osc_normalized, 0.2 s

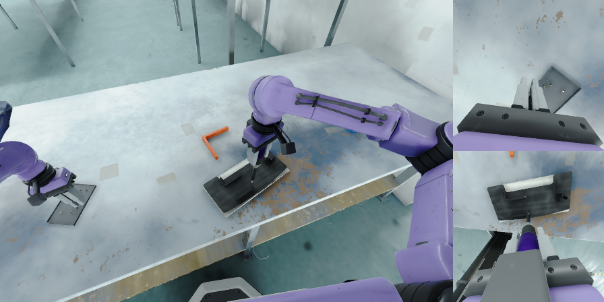R 456 -147 208, 1 0 -100, 50 -86 0, 37. L 457 422 71, -12 -20 -97, -22 96 -17, 9. Base. Camera 125 -11 669, 61 -8 -78, -14 -99 0

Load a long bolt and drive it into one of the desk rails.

[-0.002, -0.002, -0.013, 0.000, 0.000, 0.000, 0.99, 0.035, 0.233, -0.022, 0.130, -0.140, -0.196, 0.80, 0.000, 0.000, 0.000]
